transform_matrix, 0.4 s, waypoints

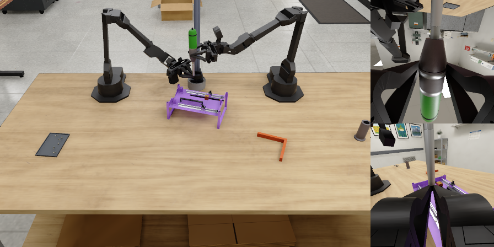R 173 -27 167, 67 73 -15, 73 -68 0, 2. L 179 -30 293, 23 -97 2, 97 23 1, 36. Camera 1519 -42 956, -78 -1 -63, -1 100 -1
right matrix: 0.104 0.735 0.671 0.173 0.111 -0.679 0.726 -0.027 0.988 -0.001 -0.152 0.167; gripper: 0.002
left matrix: 0.019 0.974 0.226 0.179 -0.018 0.227 -0.974 -0.030 -1.000 0.014 0.022 0.293; gripper: 0.036

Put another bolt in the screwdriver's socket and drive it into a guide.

right matrix: 0.108 0.729 0.676 0.173 0.107 -0.685 0.721 -0.028 0.988 -0.005 -0.152 0.167; gripper: 0.000
left matrix: 0.019 0.974 0.226 0.180 -0.018 0.227 -0.974 -0.031 -1.000 0.014 0.022 0.290; gripper: 0.026
